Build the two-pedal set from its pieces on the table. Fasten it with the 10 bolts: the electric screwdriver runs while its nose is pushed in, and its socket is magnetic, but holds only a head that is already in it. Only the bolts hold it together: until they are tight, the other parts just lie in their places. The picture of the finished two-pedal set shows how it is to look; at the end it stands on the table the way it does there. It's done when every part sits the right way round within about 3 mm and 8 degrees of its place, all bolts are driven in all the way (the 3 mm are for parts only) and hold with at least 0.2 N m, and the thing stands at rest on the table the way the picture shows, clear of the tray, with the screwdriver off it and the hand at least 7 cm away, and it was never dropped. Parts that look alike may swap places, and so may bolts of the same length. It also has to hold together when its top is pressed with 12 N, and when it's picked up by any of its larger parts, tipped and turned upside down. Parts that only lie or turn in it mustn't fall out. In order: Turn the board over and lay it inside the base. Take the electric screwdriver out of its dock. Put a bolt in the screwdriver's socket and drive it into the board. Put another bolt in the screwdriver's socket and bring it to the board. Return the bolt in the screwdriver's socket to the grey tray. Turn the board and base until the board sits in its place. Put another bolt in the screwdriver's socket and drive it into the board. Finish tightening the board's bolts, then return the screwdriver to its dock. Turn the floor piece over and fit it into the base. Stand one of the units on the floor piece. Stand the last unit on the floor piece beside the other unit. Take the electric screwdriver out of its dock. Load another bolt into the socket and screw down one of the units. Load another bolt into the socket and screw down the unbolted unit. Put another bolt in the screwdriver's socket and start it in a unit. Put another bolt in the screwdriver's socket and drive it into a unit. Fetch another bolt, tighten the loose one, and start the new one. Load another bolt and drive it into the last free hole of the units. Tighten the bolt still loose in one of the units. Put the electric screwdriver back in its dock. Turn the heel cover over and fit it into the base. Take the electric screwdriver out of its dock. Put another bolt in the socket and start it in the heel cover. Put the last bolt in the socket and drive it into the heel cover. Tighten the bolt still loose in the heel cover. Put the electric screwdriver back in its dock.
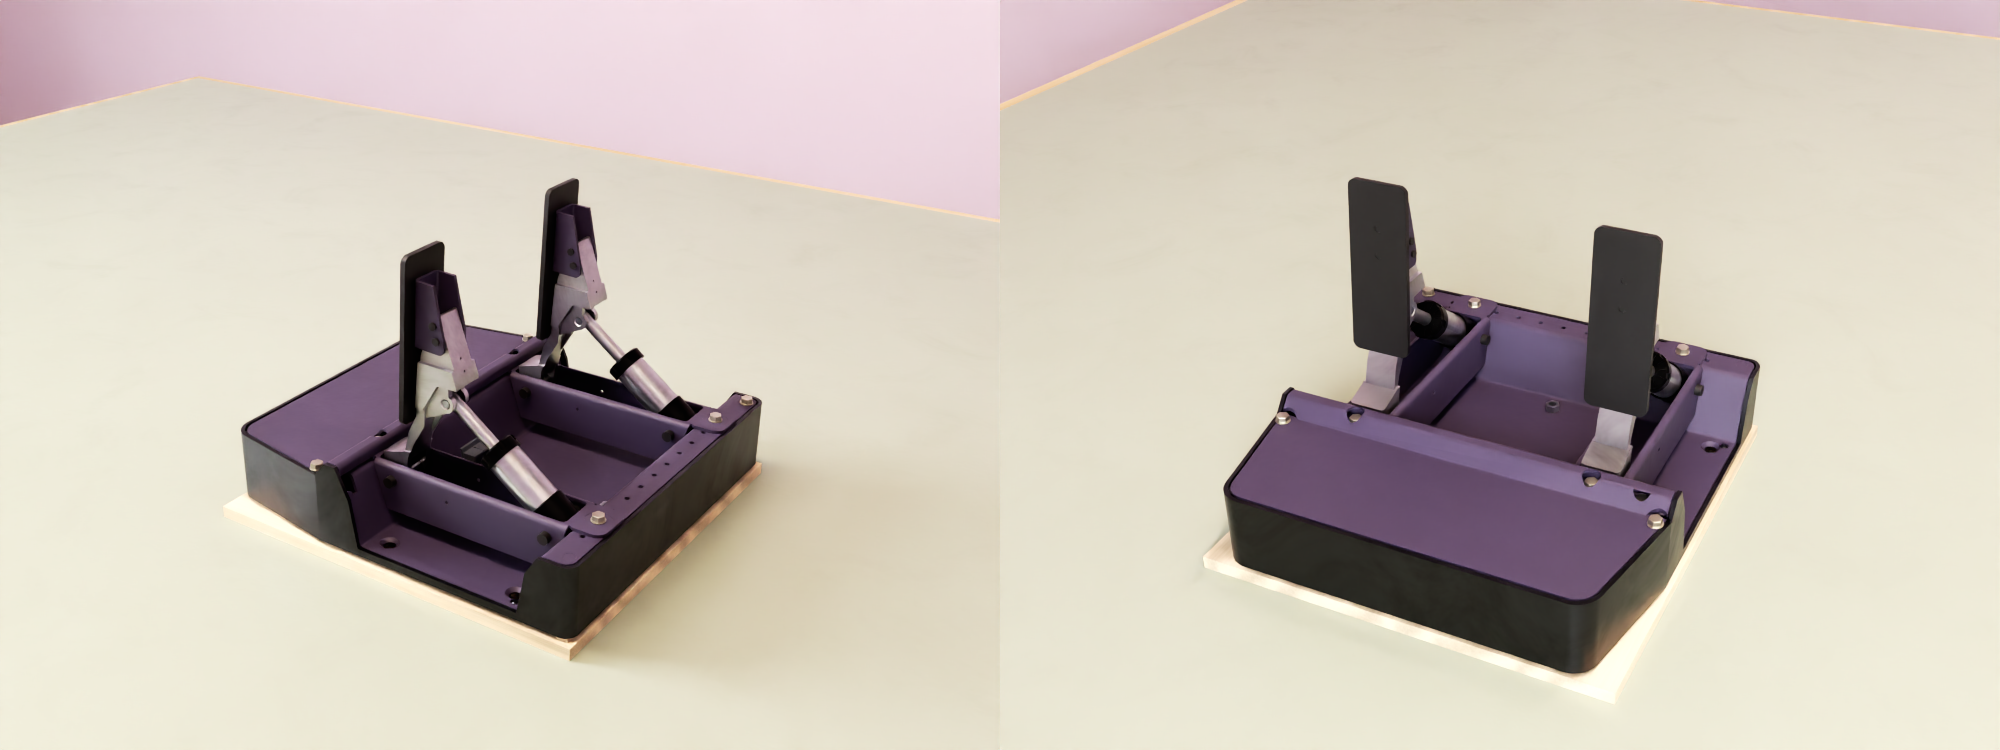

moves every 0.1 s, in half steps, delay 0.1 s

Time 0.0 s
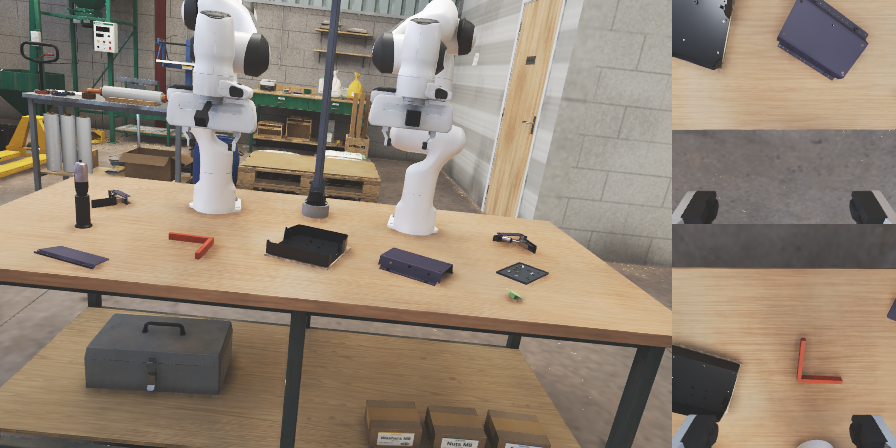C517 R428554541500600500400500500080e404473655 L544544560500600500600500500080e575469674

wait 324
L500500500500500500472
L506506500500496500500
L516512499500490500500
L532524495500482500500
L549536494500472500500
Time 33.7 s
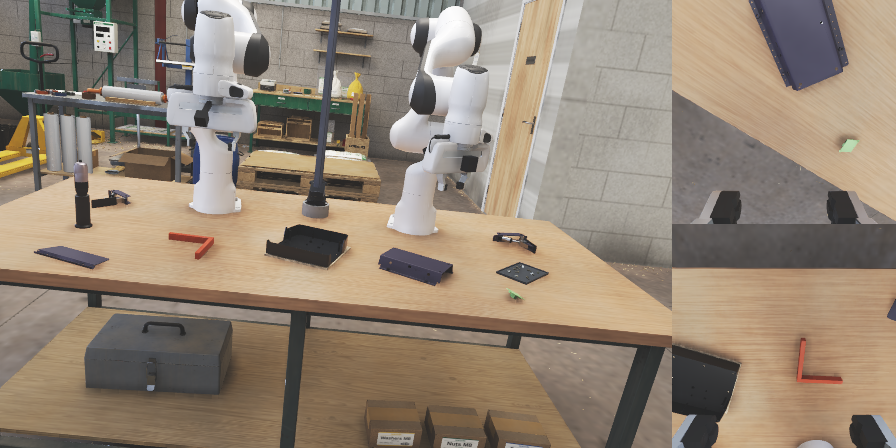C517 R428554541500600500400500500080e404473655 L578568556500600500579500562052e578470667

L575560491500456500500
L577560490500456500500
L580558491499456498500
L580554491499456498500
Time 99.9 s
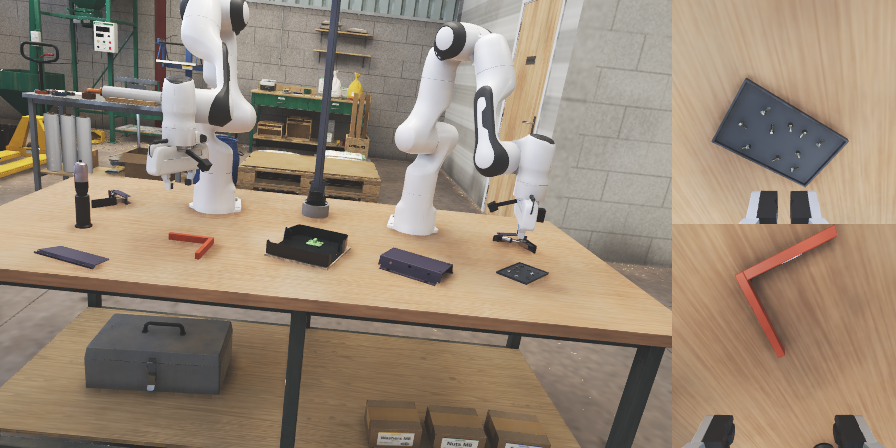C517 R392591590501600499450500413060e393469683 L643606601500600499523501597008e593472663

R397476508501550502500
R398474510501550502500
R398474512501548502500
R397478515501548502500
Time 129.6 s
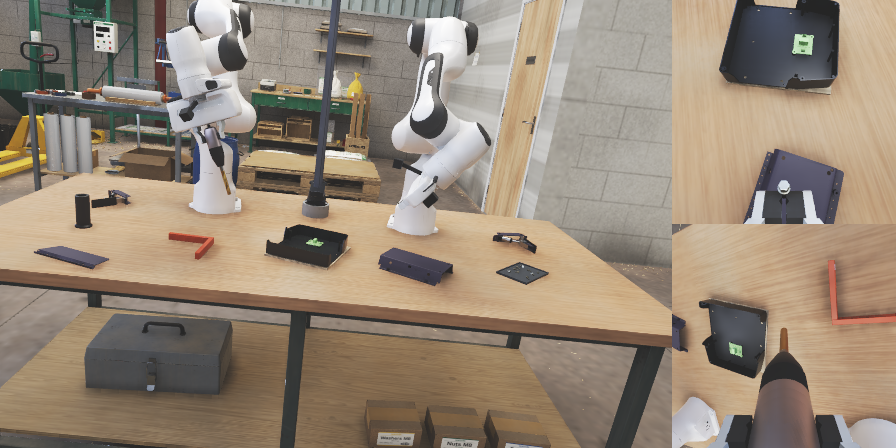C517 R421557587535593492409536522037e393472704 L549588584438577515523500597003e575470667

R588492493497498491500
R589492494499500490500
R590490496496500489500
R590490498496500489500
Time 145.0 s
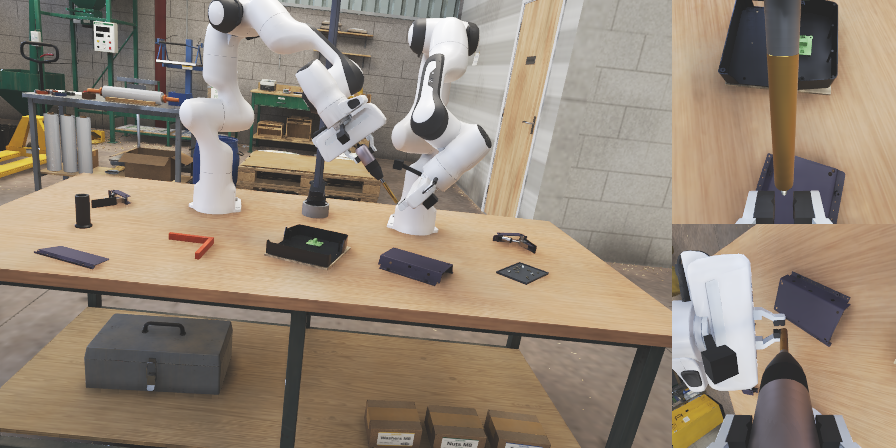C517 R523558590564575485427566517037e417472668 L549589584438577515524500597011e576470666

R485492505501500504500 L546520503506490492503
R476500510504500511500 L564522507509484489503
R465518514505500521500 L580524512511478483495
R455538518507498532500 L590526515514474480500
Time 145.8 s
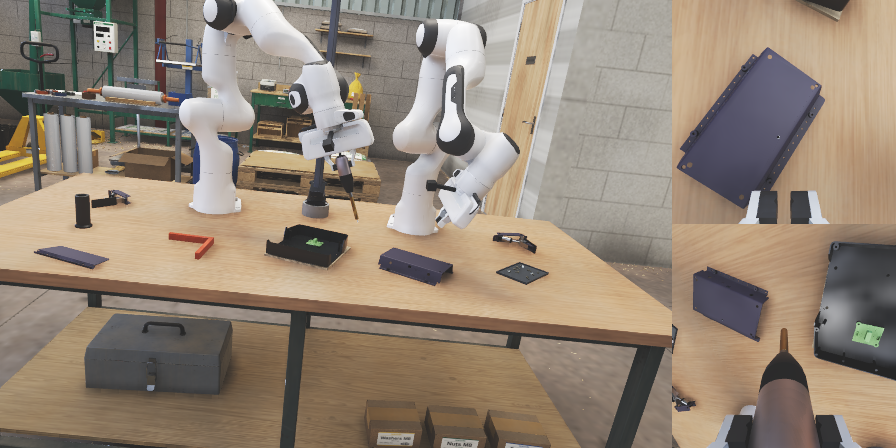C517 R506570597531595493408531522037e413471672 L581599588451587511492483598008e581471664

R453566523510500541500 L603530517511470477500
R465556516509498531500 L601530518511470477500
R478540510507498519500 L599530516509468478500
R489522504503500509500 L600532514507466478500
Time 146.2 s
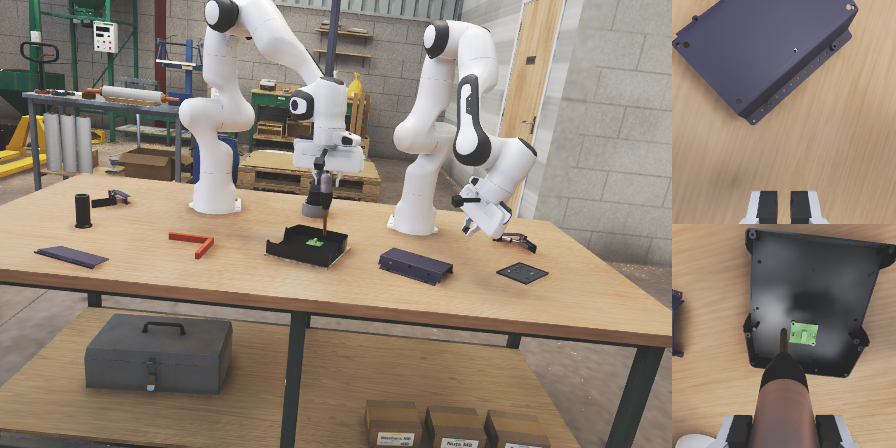C517 R497584601503600500403503523037e416472667 L603606592463593509466478592008e586472661

L602530513505466479500
R501500502501500502500 L603532515505468477500
L601532516505468477500e543514483
L599534516504466480500
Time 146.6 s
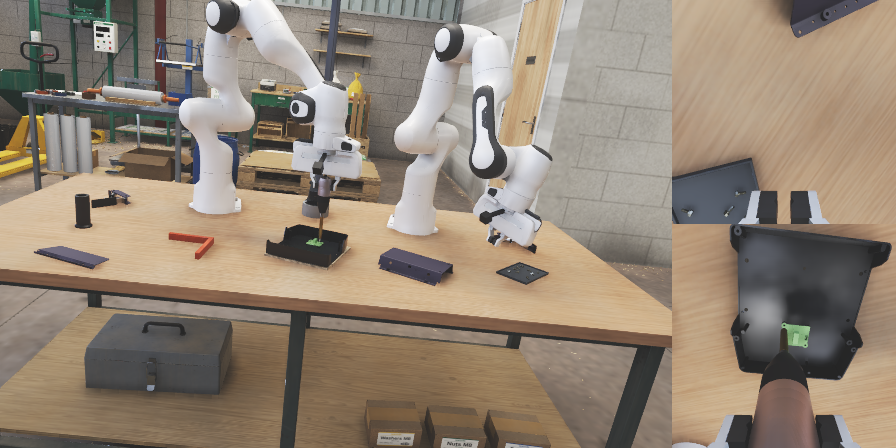C517 R496586602500600501403500523037e417473665 L625612595476597506442481579008e593474657

L598534515502466480500
L598534515499466479500
L598532513499466479500
L592532510500468481500
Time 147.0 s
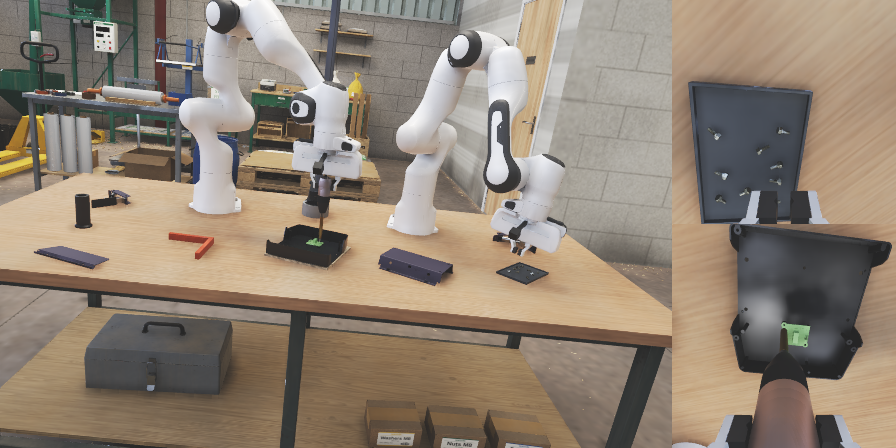C517 R496586602500600501403500523037e417473665 L645620599489599502422490561008e603478653

L582534510499472484500
L565532511497478486500
L545524508497484491500
L527512503498492494500
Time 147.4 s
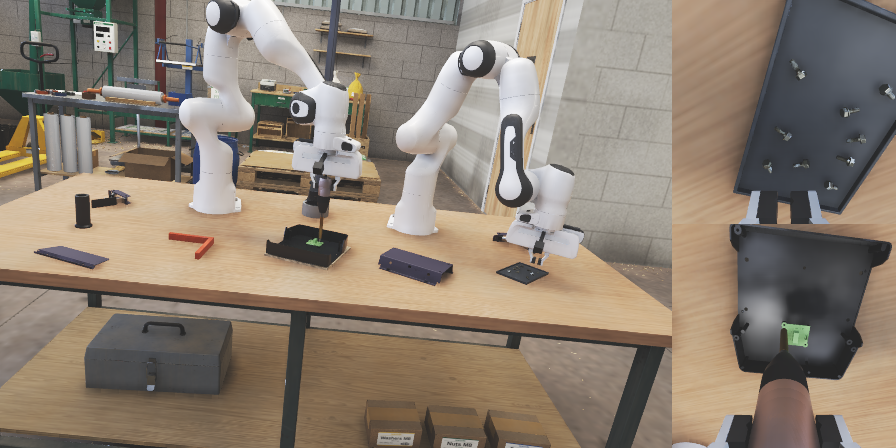C517 R496586602500600501403500523037e417473665 L661626601498600500411498545008e610484647

L511506500
hold
L499500498
hold
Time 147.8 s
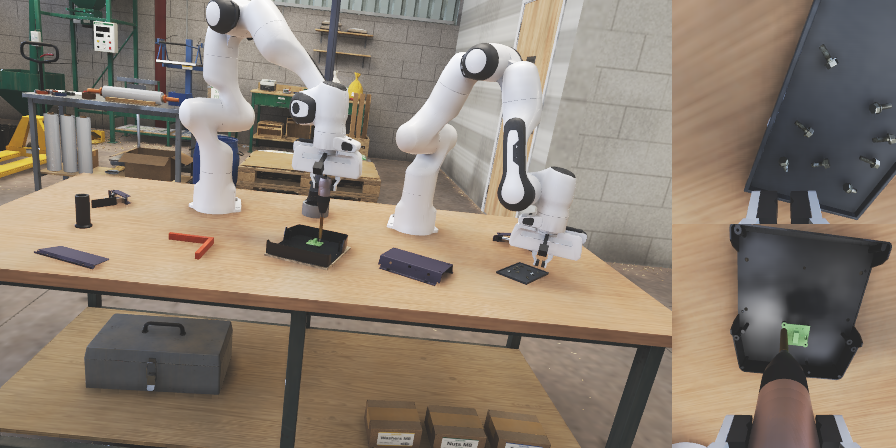C517 R496586602500600501403500523037e417473665 L663628602500600500410500543008e612486645

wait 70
R499500498
R499506498
R499510498
R502514499
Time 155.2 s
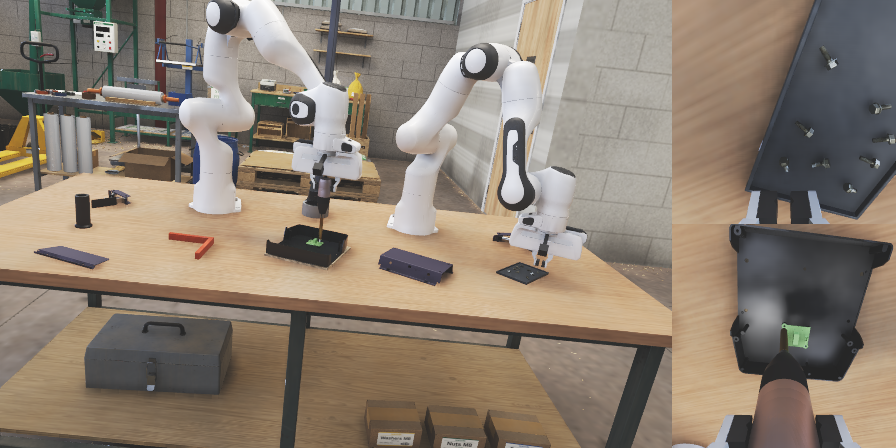C517 R496587602500600501403500523037e417473664 L663627601500600500410500543008e612486645

R502512499
R501508502
R500502500
R498502501
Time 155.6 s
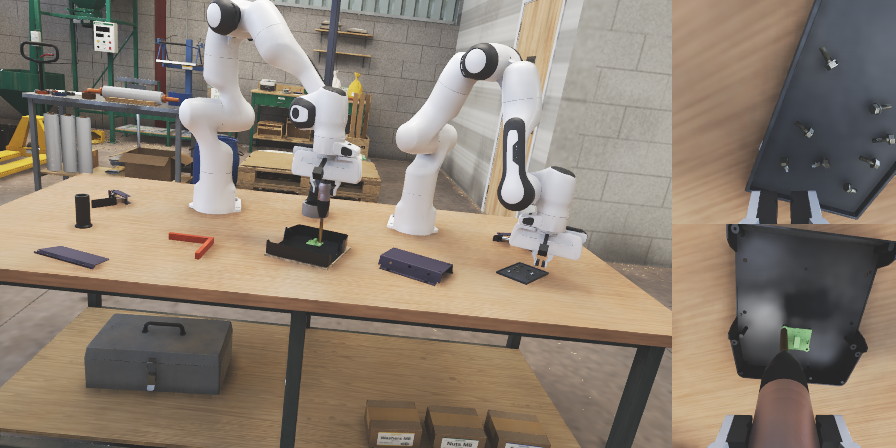C517 R496589602500600501403500523037e418473663 L663627601500600500410500543008e612486645

R498502501
R498502501
hold
R500500500
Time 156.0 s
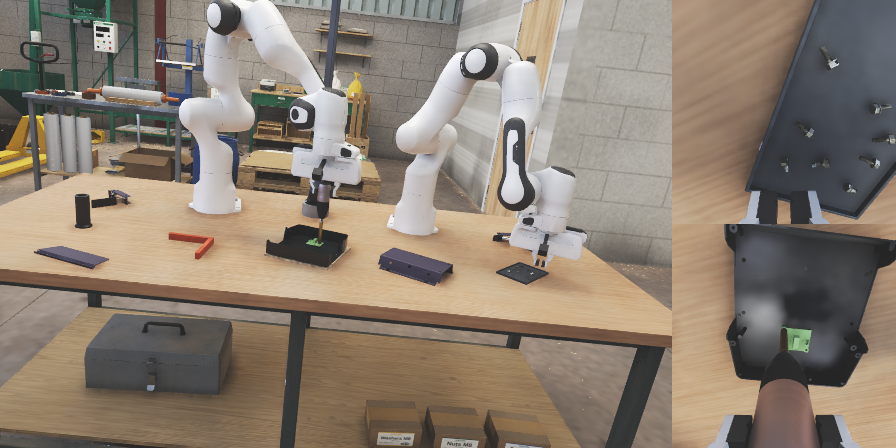C517 R496590602500600501403500523037e418474662 L663627601500600500410500543008e612486645

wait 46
R500500500
hold
R500502500
hold
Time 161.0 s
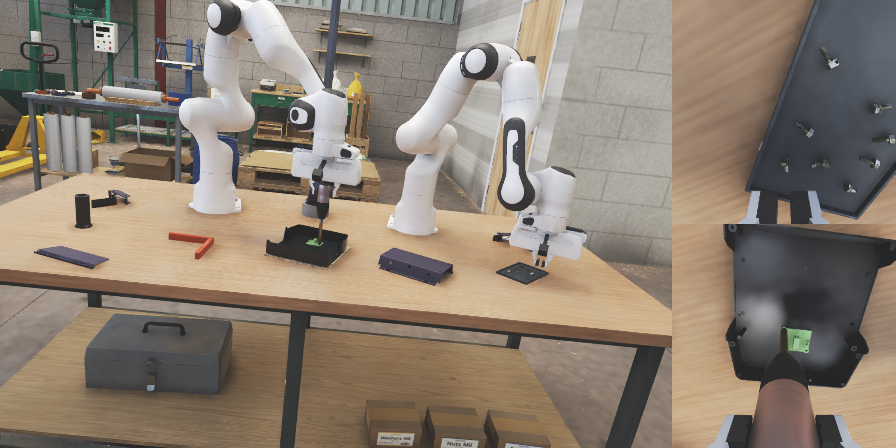C517 R496590602500600501403500523037e419474662 L663627601500600500410500543008e612486645

R500500500
hold
R500500500
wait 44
R500502500
hold
R500506500
R500508500
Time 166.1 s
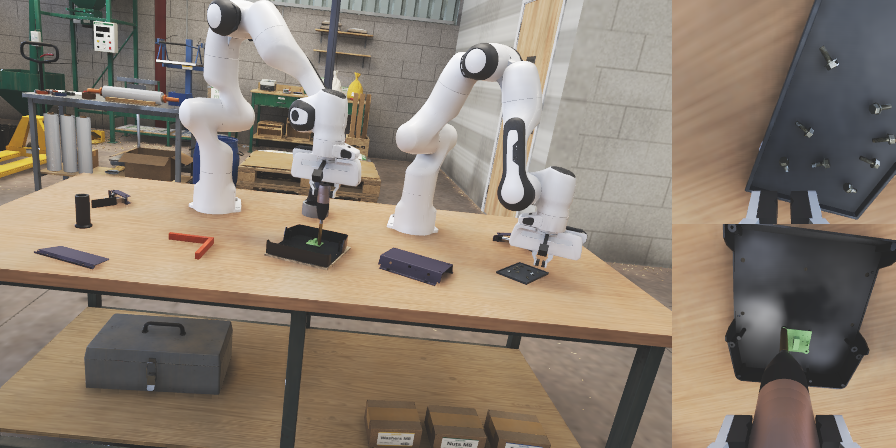C517 R496591602500600501403500523037e419474662 L663627601500600500410500543008e612486645

R499508498
R500508500
R498508501
hold
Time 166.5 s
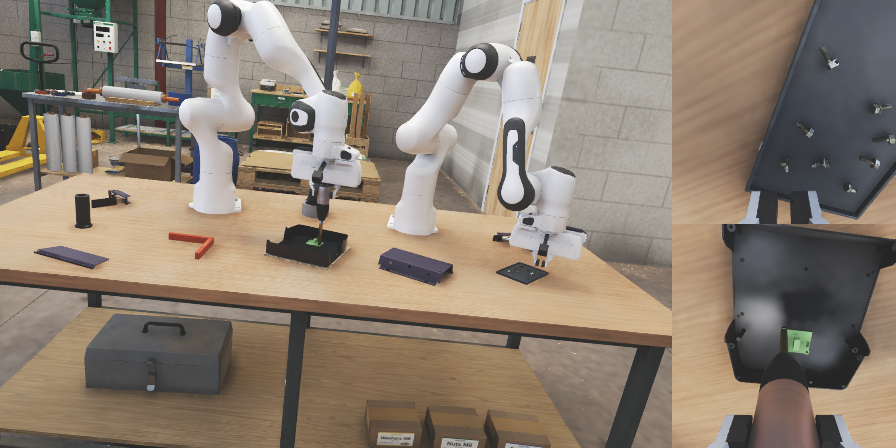C517 R496591601500600501403500523037e419474661 L663627601500600500410500543008e612486645

hold
hold
hold
hold
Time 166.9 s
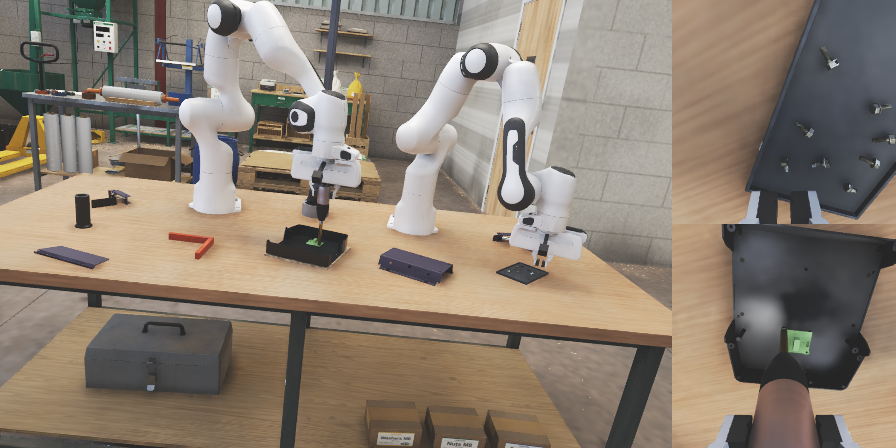C517 R496592601500600501403500523037e419474661 L663627601500600500410500543008e612486645

hold
R500506500
hold
hold
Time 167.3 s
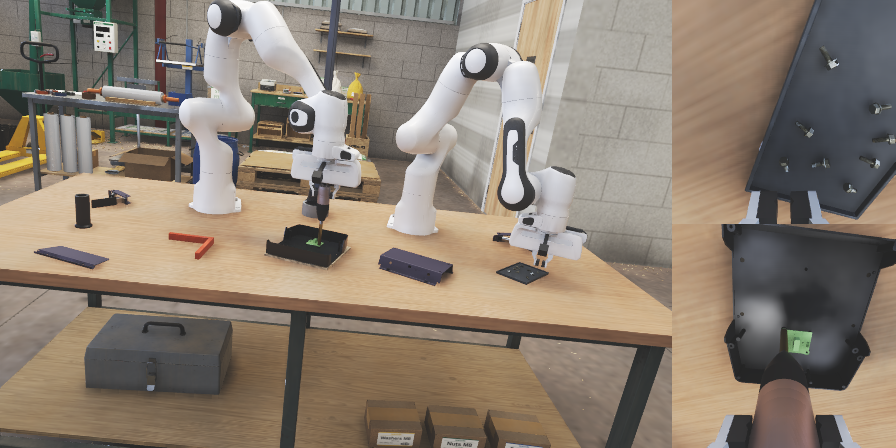C517 R496592601500600501403500523037e419474661 L663627601500600500410500543008e612486645

R500502500
R500498500
R500498500
R500500500
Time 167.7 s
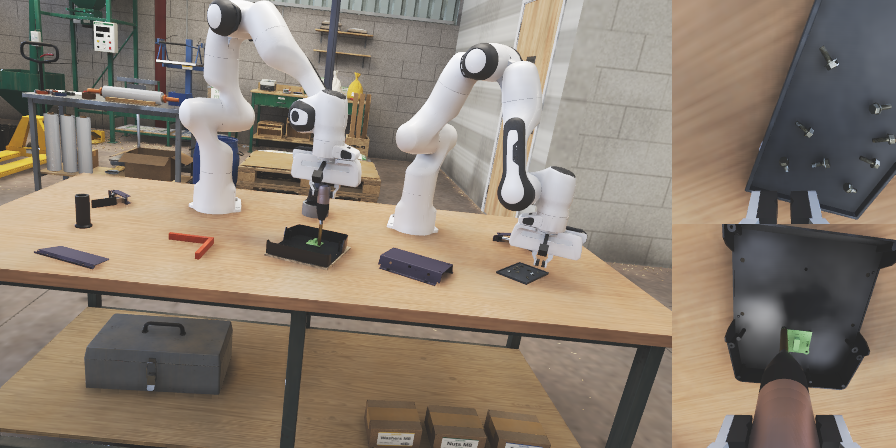C517 R496591601500600501403500523037e419474661 L663627601500600500410500543008e612486645

hold
hold
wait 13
L500500500500496500500
L500500500500490500500
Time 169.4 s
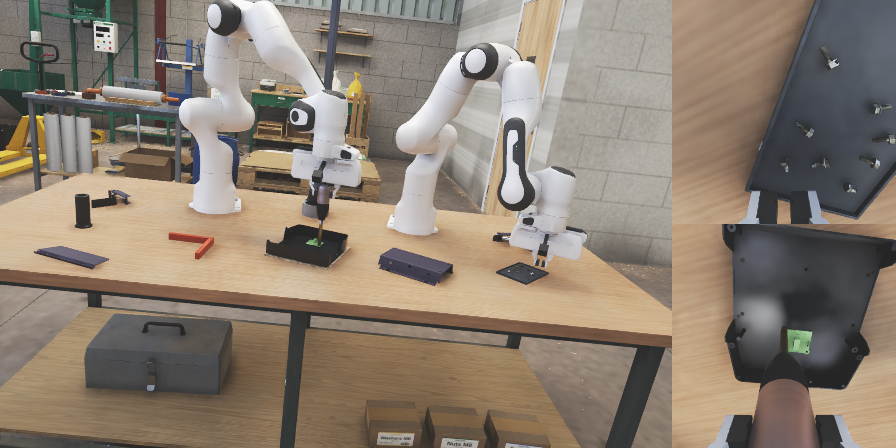C517 R496591601500600501403500523037e419474661 L663627601500600500410500543008e612486645

L498502501500484500500
L496506501500472500500e485504480
L496508501500460500500e474506469
L496510499500458500500e473510465
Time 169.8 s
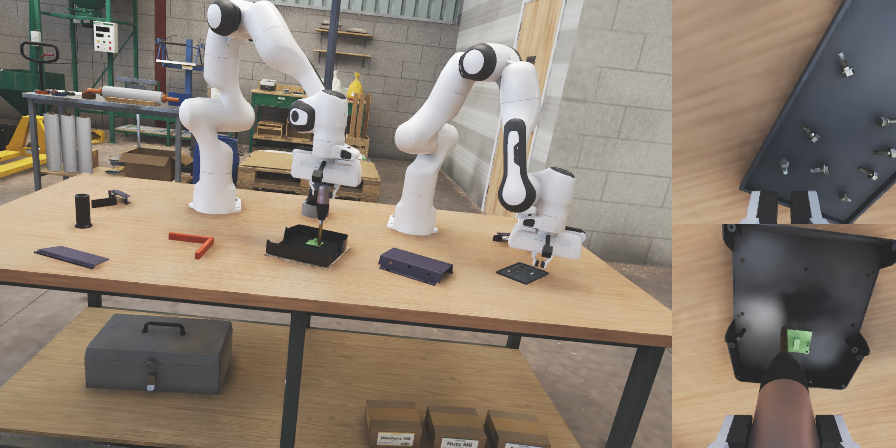C517 R496591601500600501403500523037e419474661 L663628602500600500404500528008e611486643

R500500500 L496512501502462499500
L496514499502474499500e484510474
L497510499501486497500
L498508501500494500500
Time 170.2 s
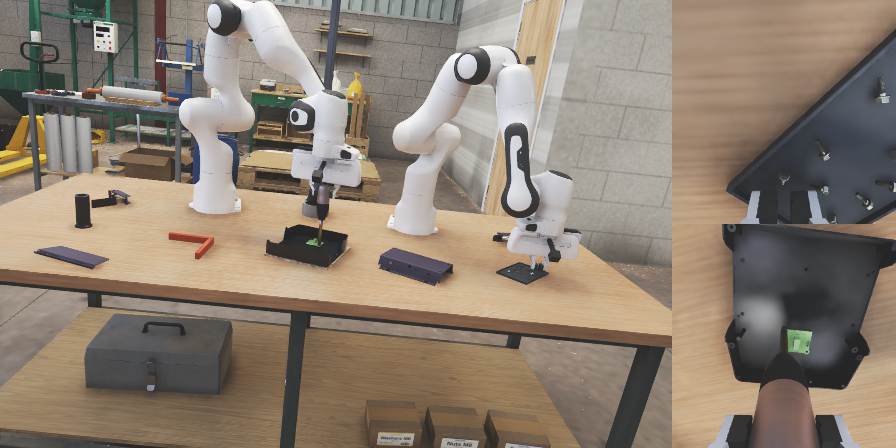C517 R496591601500600501403500523037e419474662 L662630602500600500400500504008e607488637

L501508502500498500500e496506489
L503508501
L500506500e492506488
R500500500 L501504502
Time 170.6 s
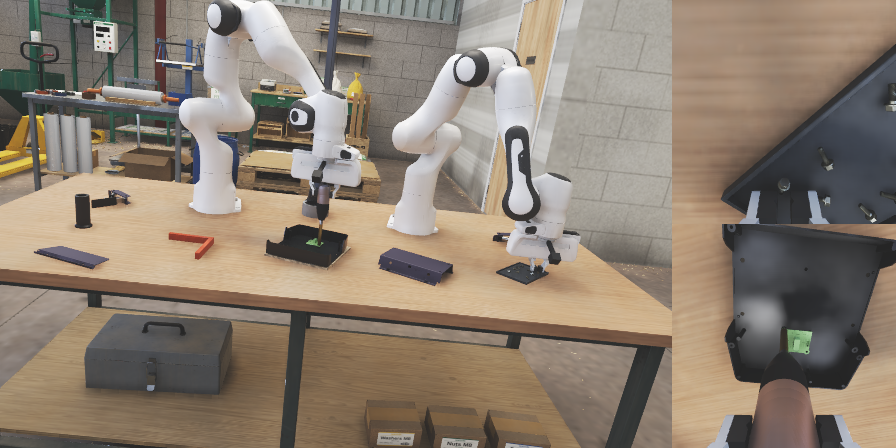C517 R496591601500600501403500523037e419474661 L662632602500600500400500501008e606489635

hold
Le490504491
hold
hold
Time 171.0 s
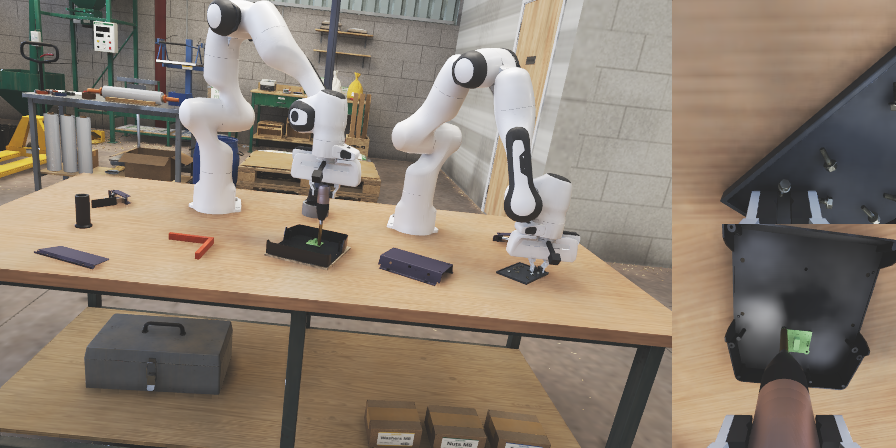C517 R496591601500600501403500523037e419474662 L662633602500600500400500502008e604490633

L501500502500500500497
L500502500
hold
hold
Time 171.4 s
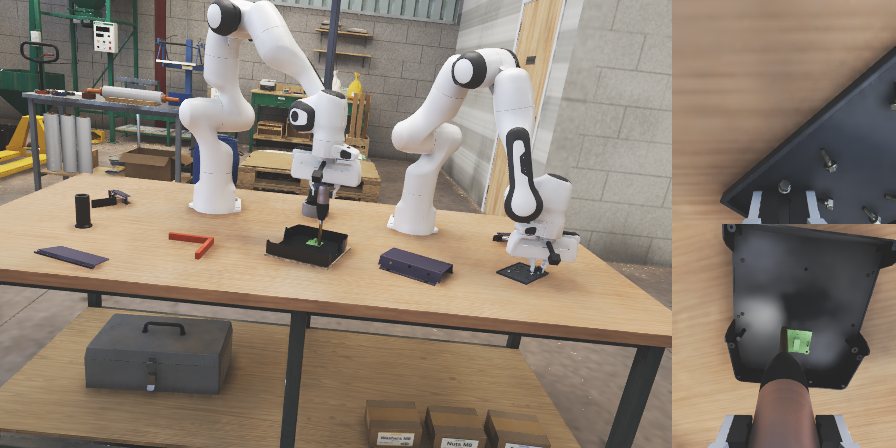C517 R496591601500600501403500523037e419474662 L662633602500600500400500502002e604490633

hold
hold
hold
hold
L498496501
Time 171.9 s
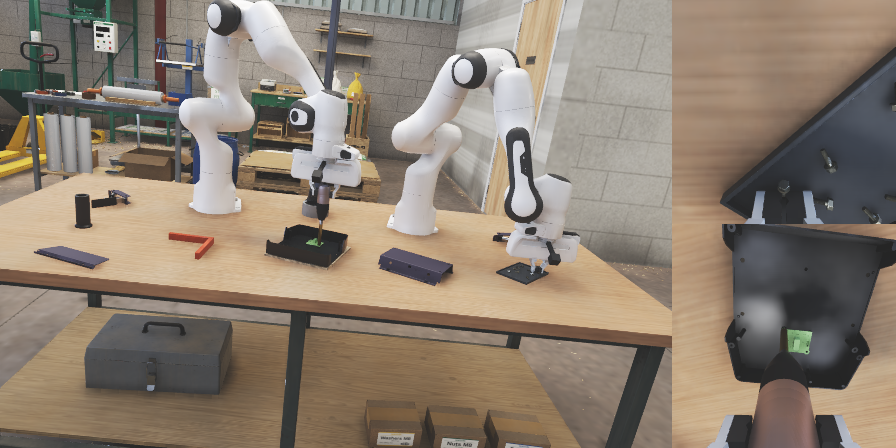C517 R496591601500600501403500523037e419474662 L662633602500600500400500502003e604490633

L498492501
L499486498
L499482498
L500480500
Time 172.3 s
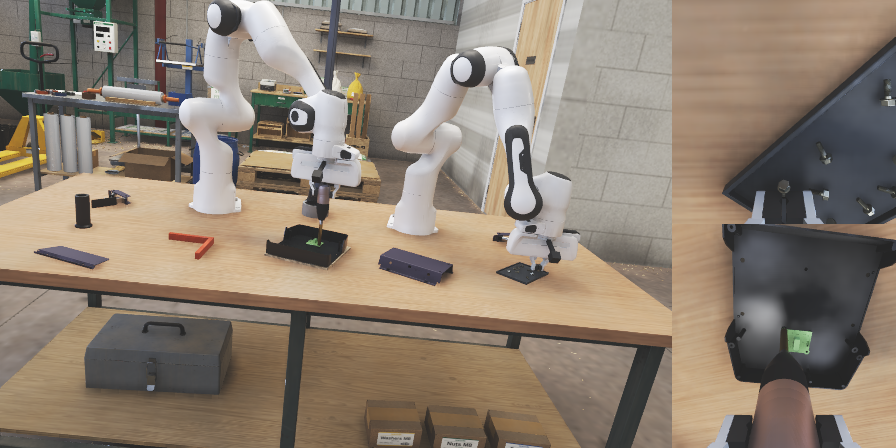C517 R496591601500600501403500523037e419474662 L662631602500600500400500502003e603489634

L500484500
L500492500
L500498500
hold
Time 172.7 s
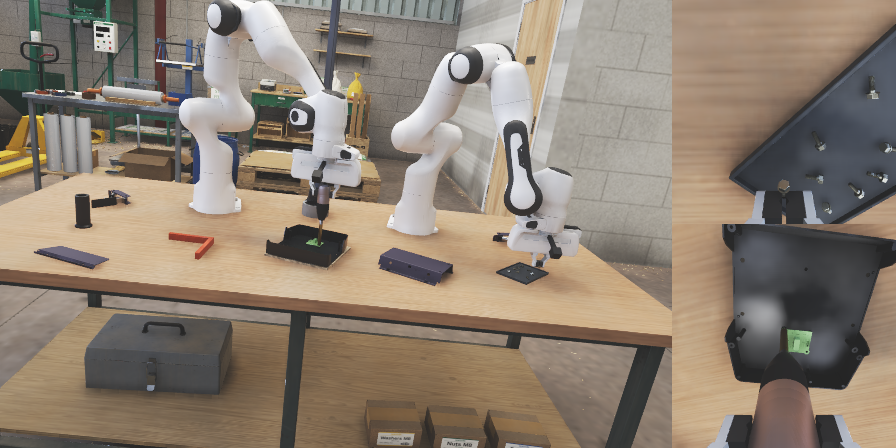C517 R496591601500600501403500523037e419474662 L662628602500600500400500502003e602487635

hold
hold
hold
hold
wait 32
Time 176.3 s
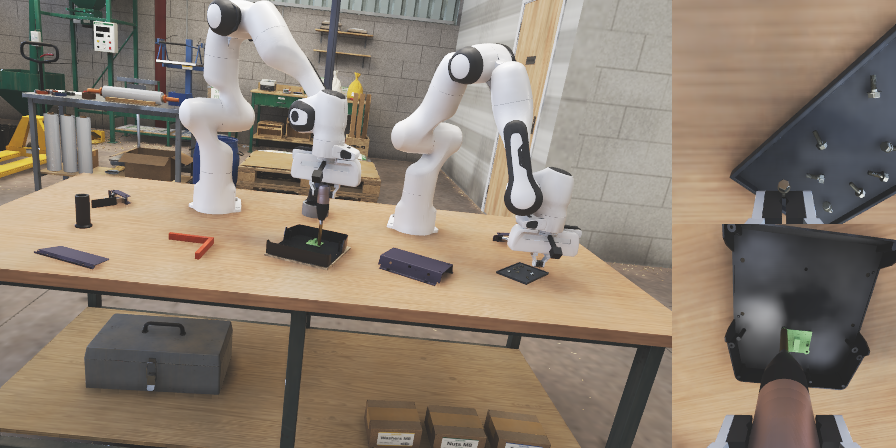C517 R496591601500600501403500523037e419474662 L662628602500600500400500502003e602487635

hold
hold
hold
hold
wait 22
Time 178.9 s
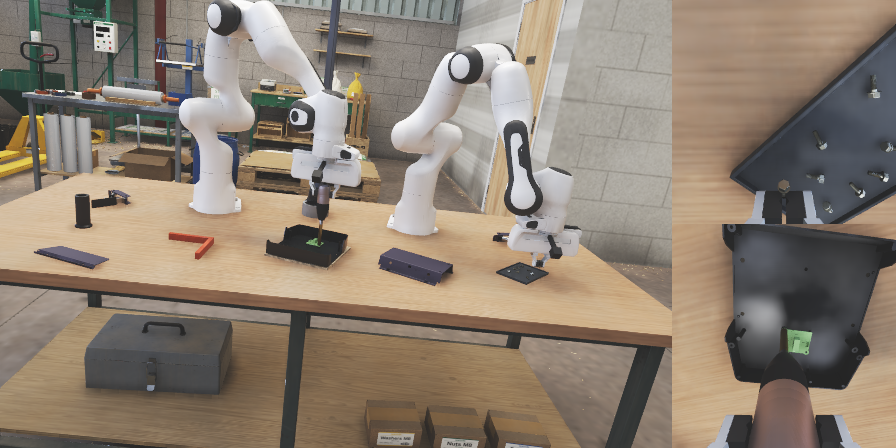C517 R496591601500600501403500523037e419474662 L662628602500600500400500502003e602487635

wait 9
L498498501
L491492499501504502500
R500502500 L480484496501508504500
R500504500 L461474492502516506500
R500506500 L441466489501526510500
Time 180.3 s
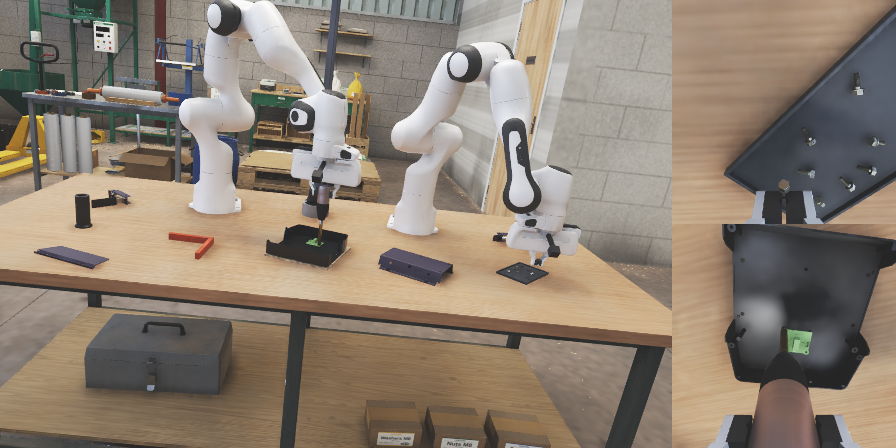C517 R496591601500600501403500523037e419474661 L660626602499600500400499505003e600486637

R497508499 L421462487501536515500
R497508499 L411460489501540516500
R499508498 L404462487500542517500
R500510500 L402462485498542518500
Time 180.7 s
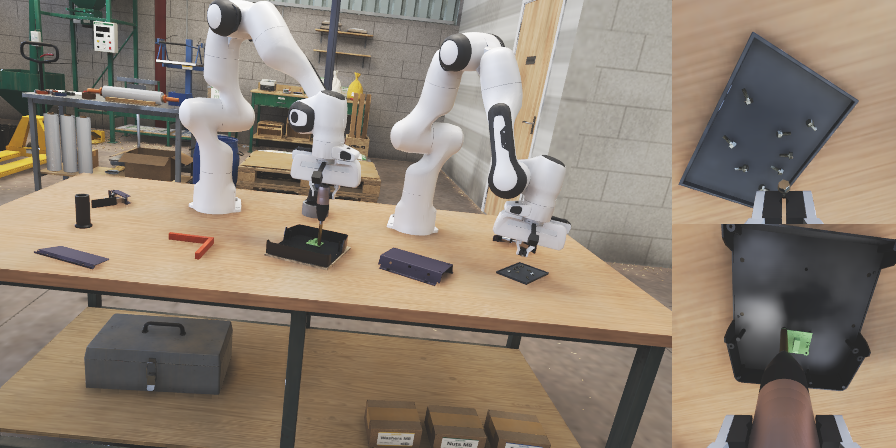C517 R496592601501600501403500523037e419474661 L645619599490599502405490529003e594479646

L402466485498544520500
L401468484496544520500
R500508500 L401470484495542521500
L401470484493542522500
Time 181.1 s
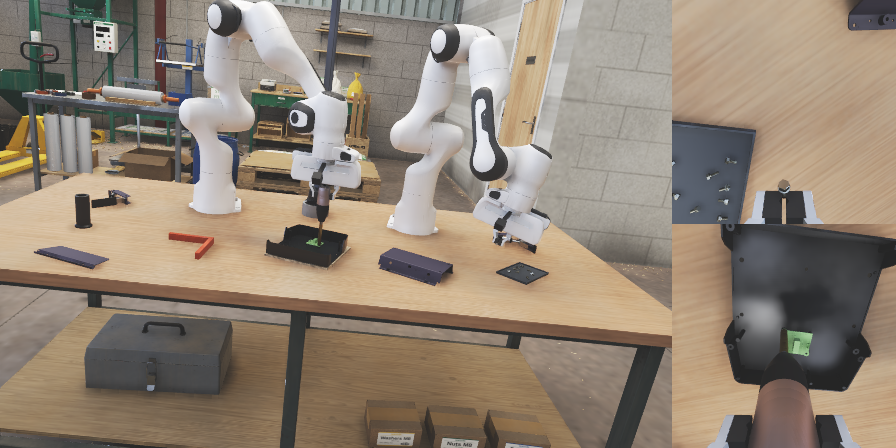C517 R496592601500600501403500523037e419474661 L624611596478598505421479557003e590474656

L404472485493542522500
R498506501 L406472484491540522500
L405470482488540521500
L403468483486540522500
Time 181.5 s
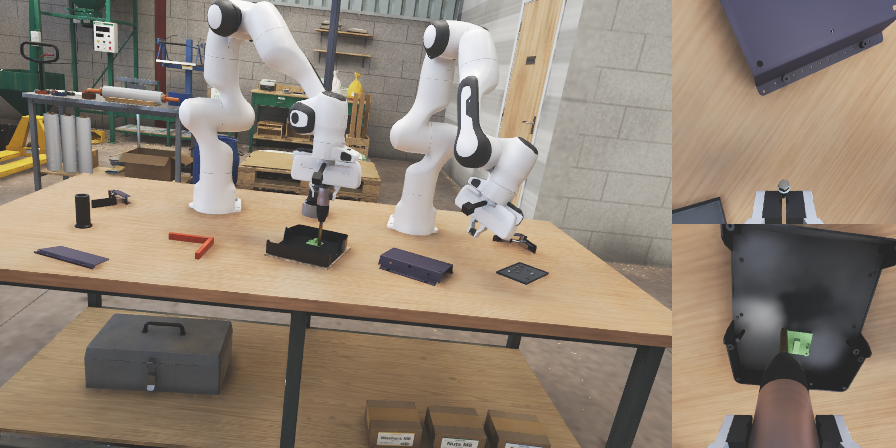C517 R496592601500600501403500523037e419474661 L606606593468594508443474578003e586471662

R500508500 L401468484487540524500
L401466484487538524500
L403466483484538522500
L403468483481538524500
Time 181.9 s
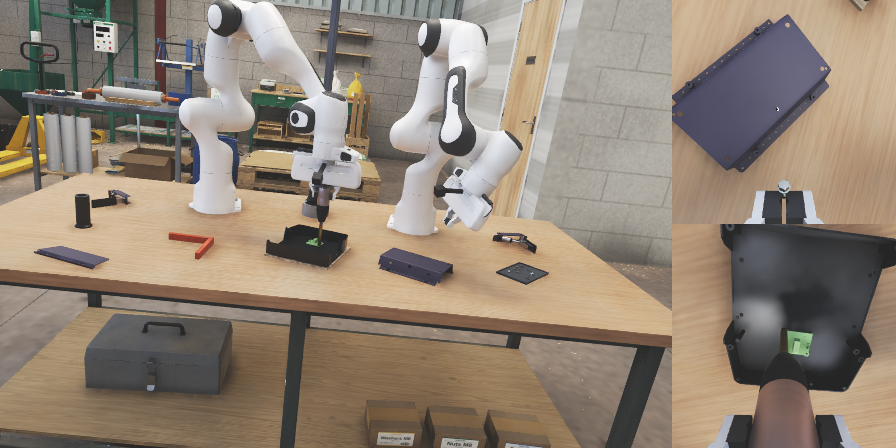C517 R496593601500600501403500523037e420474661 L582598589455589511476476594003e583470666

L401470484481536526500
L401470484481534524500
L410472485482532521500
L424476488484528520500
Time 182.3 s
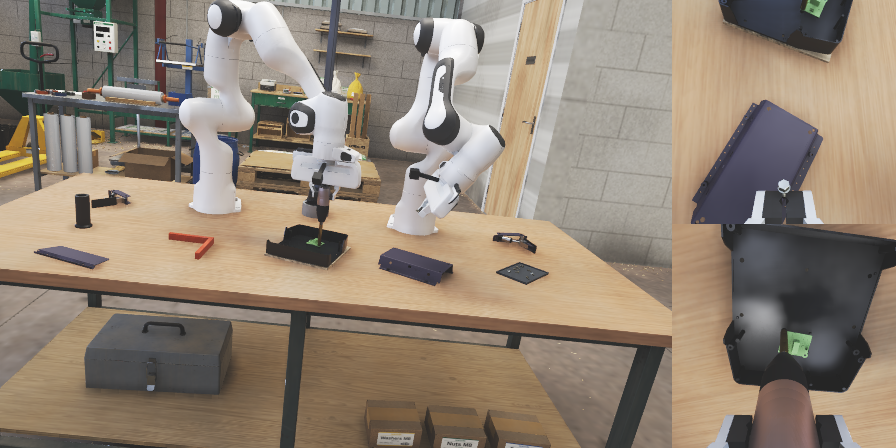C517 R496593601500600501403500523037e420474661 L562592586444582513506489599003e580470667

L444484492489520517500
L464490494493512509500
R498504501 L482496496496504506500
R498500501
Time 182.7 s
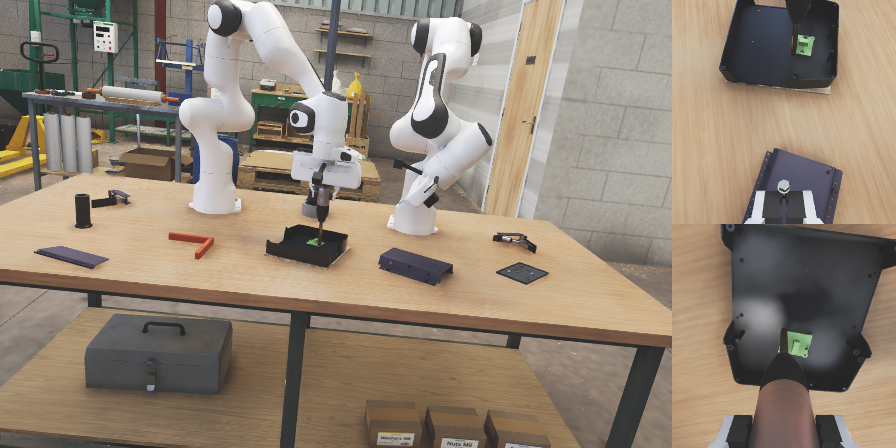C517 R496593601500600501403500523037e420474661 L549588584439577515523499597003e578470667

R501498502
R501498502
R501498502
R500498500
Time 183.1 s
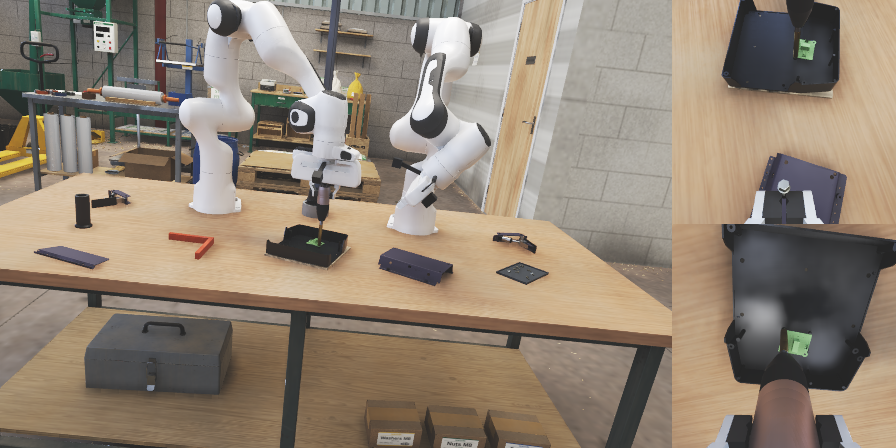C517 R496592601500600500403500523037e419474661 L548588584437577515523500597003e578470666

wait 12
R500496500
hold
R500494500
R500492500
R500490500
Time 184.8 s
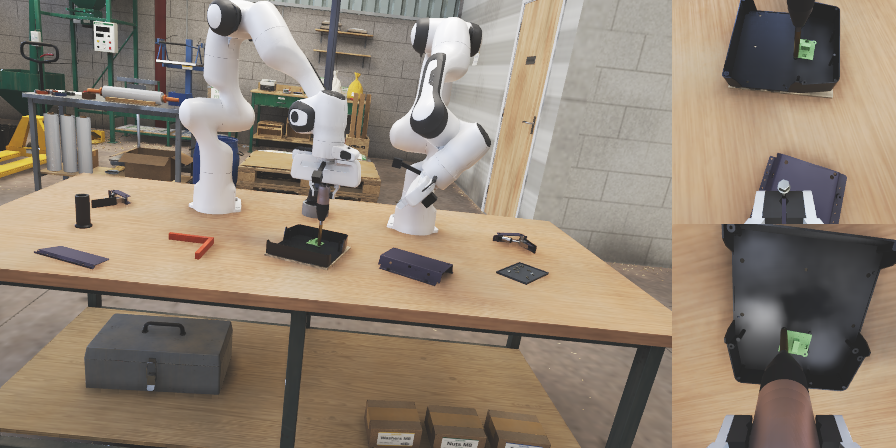C517 R496592602500600500403500523037e419474661 L548588584437577514523500597003e578470666

R499490498
R500490500
R500492500
hold
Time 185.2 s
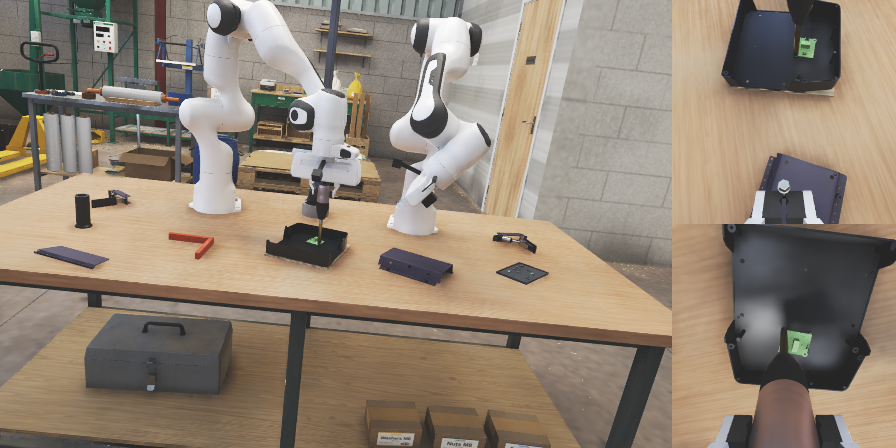C517 R496590601500600501403500523037e419474662 L548588584437577514523500597003e578470666

hold
hold
hold
hold
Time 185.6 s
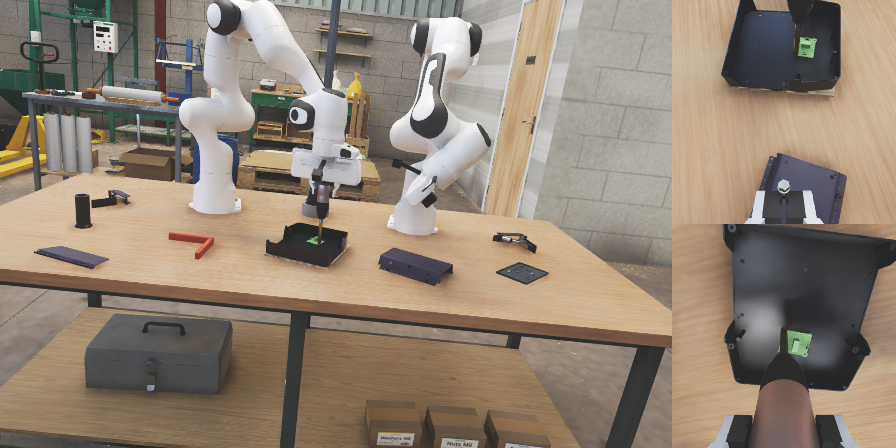C517 R496590601500600500403500523037e419474662 L548588584437577514523500597003e578470666

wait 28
R502498499
R502500499
R500500500
R498502501
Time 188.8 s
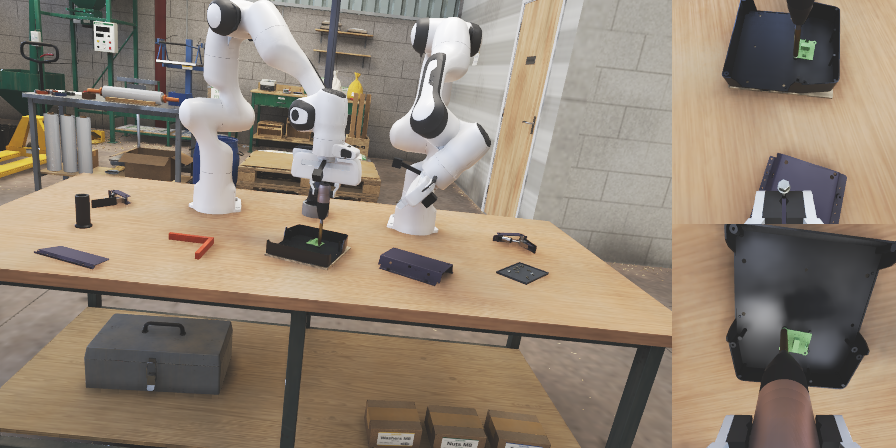C517 R496590601500600500403500523037e419474662 L548588584437577514523500597003e578470666

R498504501
hold
R500502500
hold
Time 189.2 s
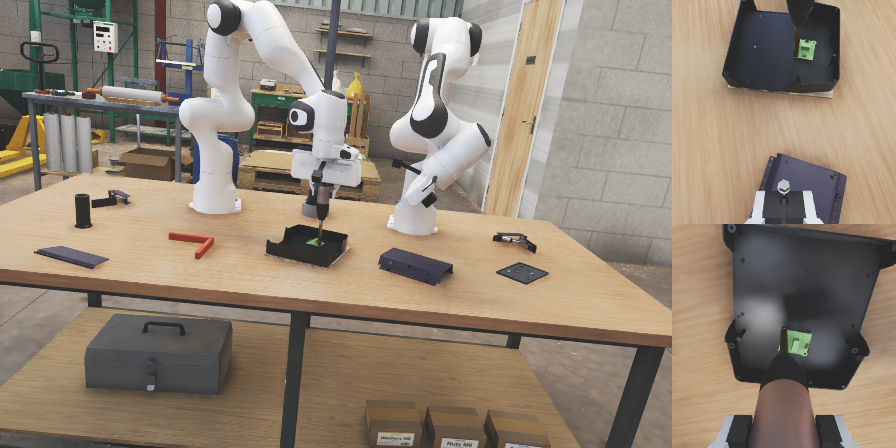C517 R496591601501600501403500523037e419474662 L548588584437577514523500597003e578470666

hold
R500498500
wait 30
L498502501
L498508505501500502500
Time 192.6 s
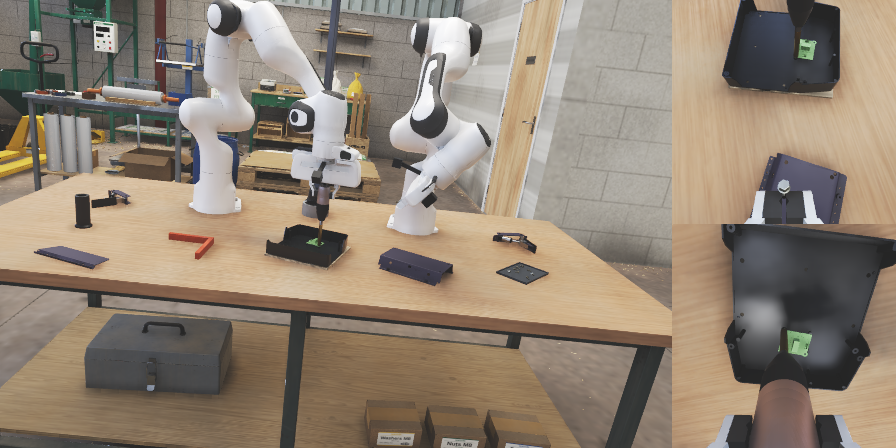C517 R496592601500600501403500523037e419474661 L548588584437577514523500597003e578470666

L493516511502500506500
L484526520501498510500
L471536531503498516500
L458542542505498520500
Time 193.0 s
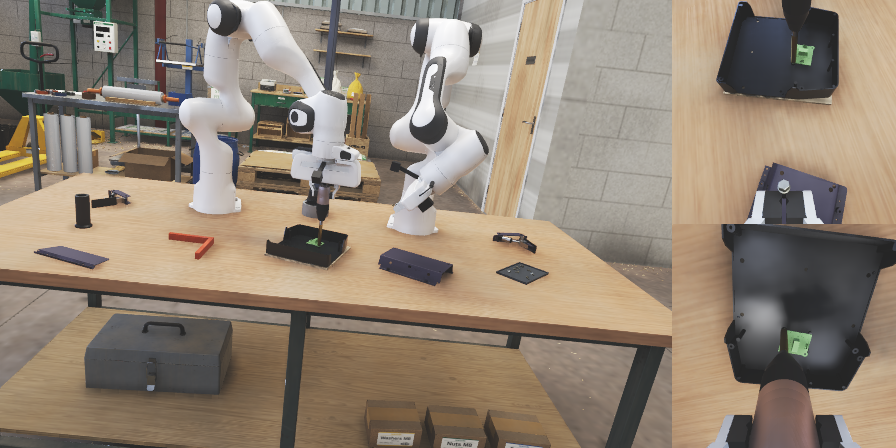C517 R496592601500600501403500523037e419474661 L546592587433573515522501598003e578470665

L450542551506496523500
L448540556505496526500
L446538557505496526500
L444538558507498525500
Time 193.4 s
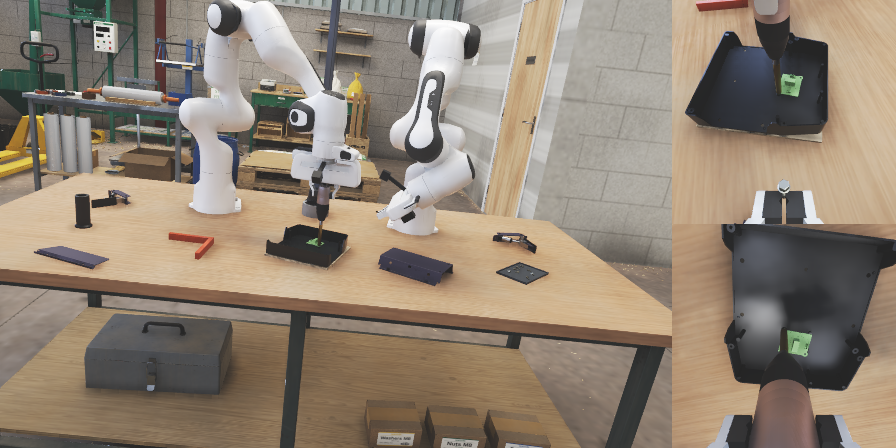C517 R496592601500600501403500523037e419474661 L535601598421560515520501598003e576472659

L446540557506498523500
L446542553506496523500
L447542548506496523500
L447540542505498521500
